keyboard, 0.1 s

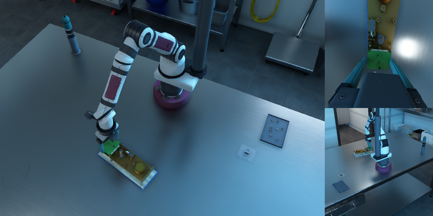R -213 1053 568, -9 99 8, -63 1 -78, 67. Camera 1128, 0 82 58, 100 0 0

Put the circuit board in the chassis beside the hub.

> d1 f1 s1 i1 x10
